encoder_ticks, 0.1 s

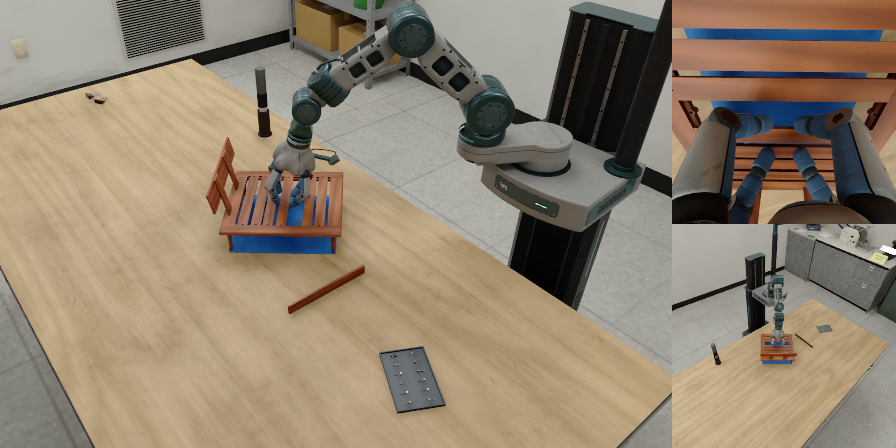R joints 33 6 39 96 1 31 -43, 570 -400 852, 17 -16 -97, 98 6 16, 42, tips 0 -31 157, 30 0 157, 0 30 157, -30 0 157. Torso joints 589. Base. Camera 1326 658 1746, -52 -60 -61, -75 66 0
2423,2118,2491,3138,2062,2406,1564,42,0,-31,157,30,0,157,0,30,157,-30,0,157,589,0,0,2048

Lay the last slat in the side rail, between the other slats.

2423,2119,2476,3146,2061,2414,1564,52,0,-36,158,36,0,158,0,36,157,-36,0,158,589,0,0,2048
